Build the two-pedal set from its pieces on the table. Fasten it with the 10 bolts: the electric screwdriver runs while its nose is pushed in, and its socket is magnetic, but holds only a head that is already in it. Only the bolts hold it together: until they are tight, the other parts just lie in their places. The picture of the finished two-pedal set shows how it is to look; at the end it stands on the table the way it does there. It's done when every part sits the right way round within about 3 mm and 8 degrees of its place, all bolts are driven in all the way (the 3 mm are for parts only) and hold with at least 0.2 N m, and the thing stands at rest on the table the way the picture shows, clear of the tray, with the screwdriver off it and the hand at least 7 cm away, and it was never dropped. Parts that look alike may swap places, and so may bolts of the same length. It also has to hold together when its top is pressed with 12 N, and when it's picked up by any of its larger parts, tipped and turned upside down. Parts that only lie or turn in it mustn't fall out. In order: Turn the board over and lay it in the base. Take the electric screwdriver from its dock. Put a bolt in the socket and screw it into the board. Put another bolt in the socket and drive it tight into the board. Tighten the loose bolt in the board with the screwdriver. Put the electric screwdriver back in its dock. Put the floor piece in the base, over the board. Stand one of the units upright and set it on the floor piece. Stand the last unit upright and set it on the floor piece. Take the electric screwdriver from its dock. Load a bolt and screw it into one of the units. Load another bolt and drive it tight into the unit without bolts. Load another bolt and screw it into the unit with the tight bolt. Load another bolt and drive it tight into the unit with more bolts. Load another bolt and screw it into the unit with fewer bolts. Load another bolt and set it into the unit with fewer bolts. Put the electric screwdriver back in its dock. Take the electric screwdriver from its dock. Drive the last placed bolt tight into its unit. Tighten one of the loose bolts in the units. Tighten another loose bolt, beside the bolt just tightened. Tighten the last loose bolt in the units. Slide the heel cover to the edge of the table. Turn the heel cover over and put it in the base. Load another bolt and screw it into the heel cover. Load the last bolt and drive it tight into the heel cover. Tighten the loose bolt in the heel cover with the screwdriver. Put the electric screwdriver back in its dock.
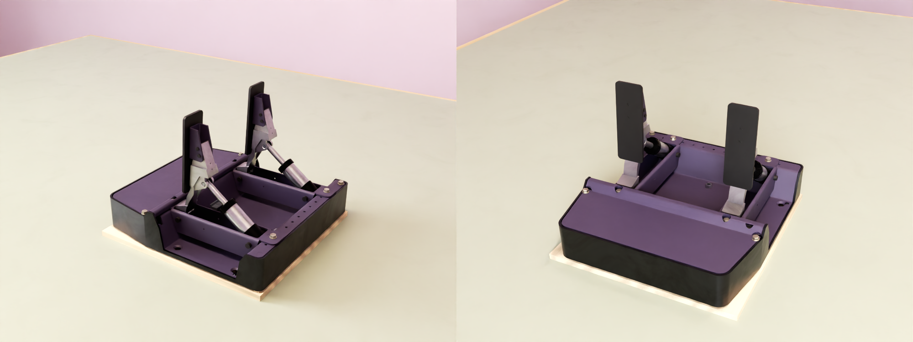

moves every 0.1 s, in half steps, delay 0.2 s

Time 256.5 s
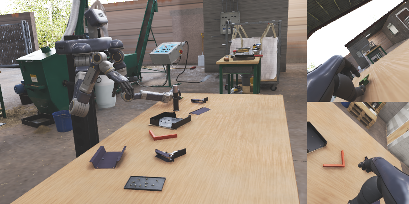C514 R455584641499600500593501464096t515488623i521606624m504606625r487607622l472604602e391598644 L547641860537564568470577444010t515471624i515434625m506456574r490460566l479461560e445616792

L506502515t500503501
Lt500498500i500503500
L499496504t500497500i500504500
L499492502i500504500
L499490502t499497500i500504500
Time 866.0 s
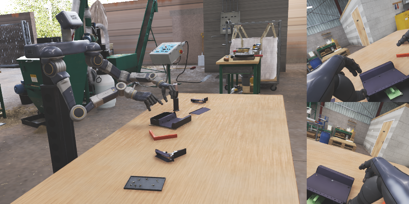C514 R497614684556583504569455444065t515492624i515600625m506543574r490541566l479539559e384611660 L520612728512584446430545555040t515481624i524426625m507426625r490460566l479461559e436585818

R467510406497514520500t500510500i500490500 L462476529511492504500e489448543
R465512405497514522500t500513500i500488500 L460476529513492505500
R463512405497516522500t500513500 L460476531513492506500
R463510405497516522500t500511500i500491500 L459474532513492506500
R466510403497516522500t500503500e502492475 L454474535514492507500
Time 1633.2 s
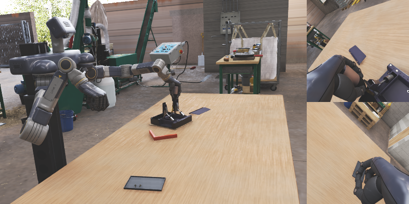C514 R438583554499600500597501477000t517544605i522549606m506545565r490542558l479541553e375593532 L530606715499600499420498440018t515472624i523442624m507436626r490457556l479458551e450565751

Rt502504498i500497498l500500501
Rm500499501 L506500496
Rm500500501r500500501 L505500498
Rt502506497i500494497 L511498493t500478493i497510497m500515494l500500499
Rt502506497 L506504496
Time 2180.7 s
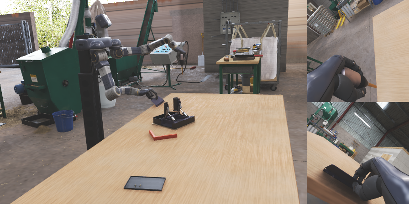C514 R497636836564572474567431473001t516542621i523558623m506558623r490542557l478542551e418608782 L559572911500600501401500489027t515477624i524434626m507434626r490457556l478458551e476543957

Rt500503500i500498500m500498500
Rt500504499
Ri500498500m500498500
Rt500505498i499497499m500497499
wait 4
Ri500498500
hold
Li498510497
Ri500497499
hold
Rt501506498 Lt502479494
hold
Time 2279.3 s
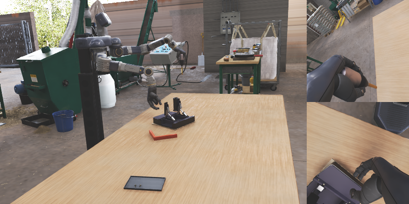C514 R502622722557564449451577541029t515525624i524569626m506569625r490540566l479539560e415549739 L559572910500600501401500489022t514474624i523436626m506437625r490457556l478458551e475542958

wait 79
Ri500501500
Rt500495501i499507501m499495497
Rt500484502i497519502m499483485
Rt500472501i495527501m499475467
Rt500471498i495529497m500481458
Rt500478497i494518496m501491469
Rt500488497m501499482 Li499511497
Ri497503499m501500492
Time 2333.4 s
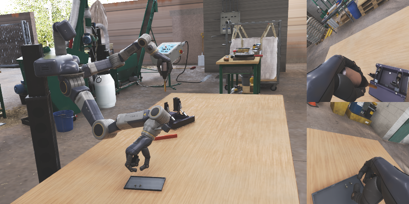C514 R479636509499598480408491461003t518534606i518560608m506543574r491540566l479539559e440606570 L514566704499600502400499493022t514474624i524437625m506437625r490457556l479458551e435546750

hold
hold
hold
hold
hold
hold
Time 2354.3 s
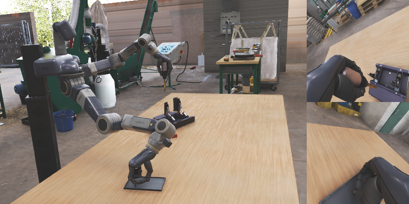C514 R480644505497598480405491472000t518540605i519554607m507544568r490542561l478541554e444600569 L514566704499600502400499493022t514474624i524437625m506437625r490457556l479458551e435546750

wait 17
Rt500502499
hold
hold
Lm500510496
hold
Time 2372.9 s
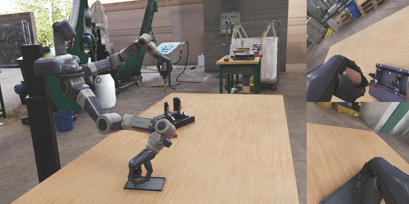C514 R480644505497598480405491472000t518541605i519554608m507544568r490542561l478541554e444600569 L514566704499600502400499493022t514474624i524437626m507437625r490457556l479458551e435546750

hold
hold
hold
hold
hold
hold
hold
hold
hold
hold
hold
hold
hold
hold
Lt502479494
hold
hold
hold
Lm499511495
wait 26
Lt501479494
hold
hold
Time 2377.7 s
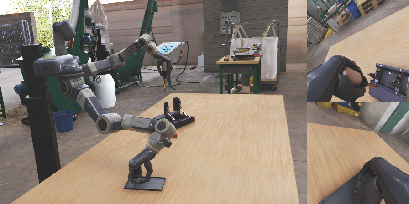C514 R480644505497598480405491472000t518541605i519554608m507544568r490542561l478541554e444600569 L514566704499600502400499493022t514474624i523437626m506437625r490457556l478458551e435546750

Lt502479494
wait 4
R497492501
R497480503
R503462510496494501500 Lt503479494
R516444522485484506500
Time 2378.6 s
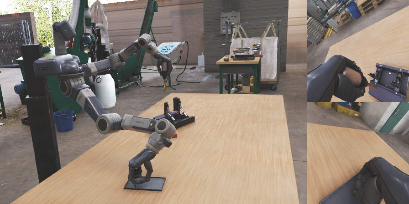C514 R480643505497598480405491472000t518541605i519554608m507544568r490542561l478541554e444600569 L514566704499600502400499493022t514474624i523437626m506437625r490457556l478458551e435546750

R526430534477472511500
R536420544470464513500
R540418550468460514500
R541418554465458515500
R539424560467458516500e495526532
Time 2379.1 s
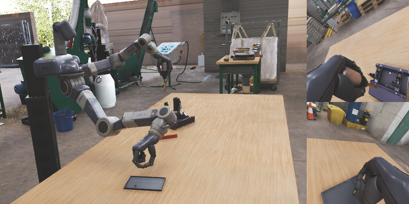C514 R487626512497592461414477454000t518541605i519554608m507544568r490542561l478541554e442607574 L514566704499600502400499493022t514474624i523437626m506437625r490457556l479458551e435546750

R540432567467460516500e500532549
R540440575469460517500e499536559
R535448582469460517500e494538561
R530454584470460519500e487536561
R528458584470460519500
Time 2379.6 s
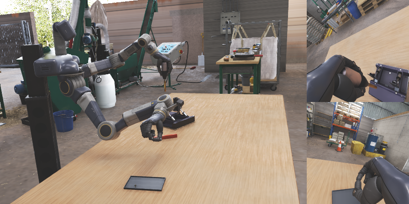C514 R498608527504578438439452437000t518541605i519554608m507544568r490542561l478541554e441614583 L514566704499600502400499493022t514474624i523437626m506437625r490457556l479458551e435546750

R529458586471460517500
R531456587471462517500
R531456587471462517500
R532456585471460517500
R531454583471460517500
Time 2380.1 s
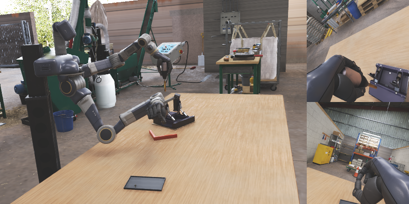C514 R507595550518560422473427437000t518541605i519554608m507544568r490542561l478541554e436621593 L514566704499600502400499493022t514474624i523437626m506437625r490457556l479458551e435546750

R528456584471462517500
R528458586471462517500
R524462589471462517500
R515470592469462517500
R503486596465464515500
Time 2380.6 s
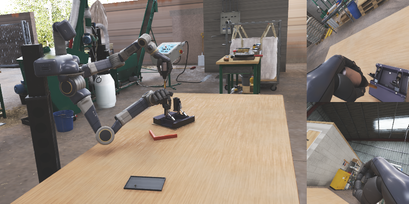C514 R517583573539543419507410456000t518541605i519554608m507544568r490542561l478541554e433624594 L514566704499600502400499493022t514474624i523437626m506437625r490457556l479458551e435546750

R494500597461464514500
R488510597459466513500
R486516597457468513500e448520499
R487518599457466515500
R489518600457466515500
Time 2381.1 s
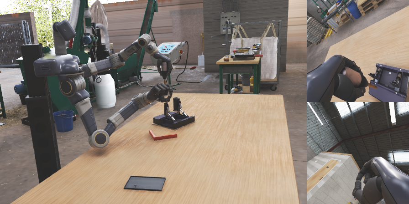C514 R518580600561523424530405495000t518541605i519554608m507544568r490542561l478541554e423629596 L514566704499600502400499493022t514474624i523437626m506437625r490457556l479458551e435546750

R489518600457468513500
R488516597457468513500
R488514597457466515500
R486516597457466515500e478506501
R483520593457466515500
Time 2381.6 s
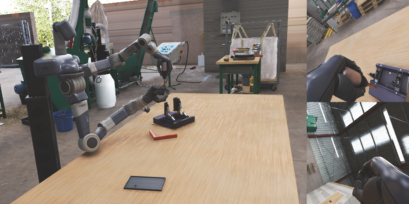C514 R516584628580504441536417543000t518541605i519554608m507544568r490542561l478541554e410633597 L514566704499600502400499493022t514474624i523437626m506437625r490457556l479458551e435546750

R479526586456468517500
R469536572456468518500
R464542555458470517500e454504510 L496498494
R464534538466476512500e473498486 L489500483
R466534524471482511500 L486504472
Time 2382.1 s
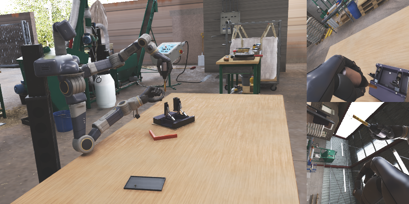C514 R511591654595499467527449582000t518541605i519554608m507544568r490542561l478541554e402635600 L514566704499600502400499493022t514474624i523437626m506437625r490457556l478458551e435546750

R468540521473484512500 L486504468
R460554524467480516500 L478510448
R451568532457474519500 L466516421501500498500
R465552528463478517500 L457518403e517498462
R490518522477486511500 L456518402
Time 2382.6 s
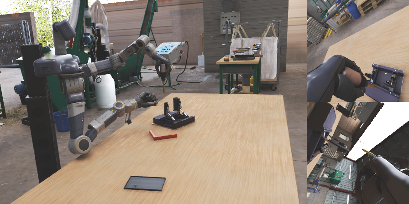C514 R502603663599503487514479597000t518541605i519554608m507544568r490542561l478541554e404631585 L511568696499600501400499493022t514474624i523437626m506437625r490457556l479458551e436547748

R507494517489494507500 L462512421
R513484513 L473508442
R508488507 L483504469500500500500
R501494503 L491500489
hold
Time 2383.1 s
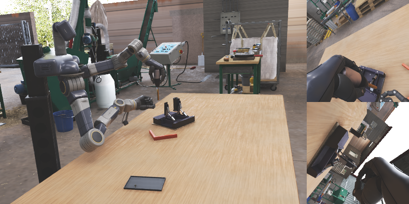C514 R500608669599510497503500600000t518541605i519554608m507544568r490542561l478541554e423621575 L502573672500600502400500493022t514474624i523437626m506437625r490457556l479458551e441547736

R497498501
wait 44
Lt502479494
hold
hold
hold
hold
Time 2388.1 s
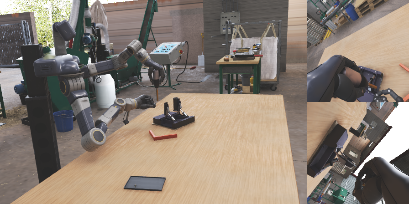C514 R500608669599510497503500600000t518541605i519554608m507544568r490542561l478541554e423621575 L501574671500600502400500493022t514474624i523437626m506437625r490457556l479458551e441547736

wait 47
L494498500501506498500
L487500495501516498500
L482500492500524500500e496506518
L480500491500526500500
L481500493498520499500
L489500496500510500500
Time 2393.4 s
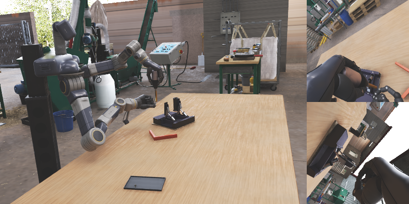C514 R500608669599510497503500600000t518541605i519554608m507544568r490542561l478541554e422621575 L499574670501600502400501509022t514474624i523437626m506437625r490457556l479458551e440548739

L496498499500504500500
hold
hold
hold
hold
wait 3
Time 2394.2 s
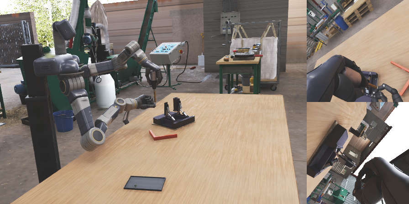C514 R500608669599510497503500600000t518541605i519554608m507544568r490542561l478541554e422621575 L498575669501600502401501514022t514474624i523437626m506437625r490457556l479458551e440549740

hold
hold
hold
hold
Lt502480494
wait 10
L497498501500498500500
L499502502
L500504500500498500500
R497498501 L500504500500498500500
L500502500
L498502499
L498500499
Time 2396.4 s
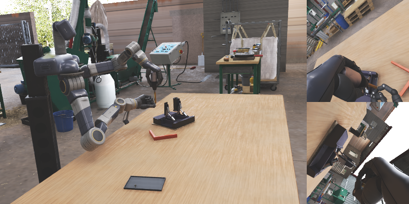C514 R500608670599510497503500600000t518541605i519554608m507544568r490542561l478541554e422621575 L498576669501600502401501512022t514474624i523437626m506437625r490457556l479458551e440550740

L497498501
L499498502500498500500
L499500502
L497500501500494500500
L495496502500486500500
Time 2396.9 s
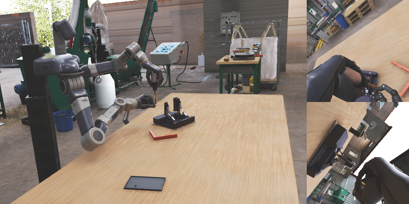C514 R500608670599510497503500600000t518541605i519554608m507544568r490542561l478541554e422621575 L498577669501600502401500511022t514474624i523437626m506437625r490457556l479458551e441551740

L495496502501482498500
L496498501501484498500
L496498501500500500500e497496501
L496498499500522500500
L498496499500534500500
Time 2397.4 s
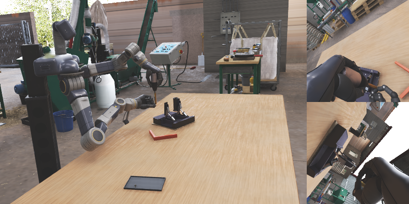C514 R500608669599510497503500600000t518541605i519554608m507544568r490542561l478541554e422621575 L498577669501600502400501500022t514474624i523437626m506437625r490457556l479458551e441550738

L496496499500538500500
L494498500500532500500
L496498501498524499500
R498498499 L496496501498506499500e497500508
L497498503500482500500
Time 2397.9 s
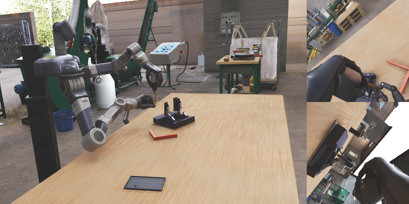C514 R500608670599510497503500600000t518541605i519554608m507544568r490542561l478541554e423621575 L498577669501600502405501530022t514474624i523437626m506437625r490457556l479458551e439554743

L497498503500468500500
L497498501500464500500
L499496502500464500500
L499496502500464500500e507482475
L499498502500470500500
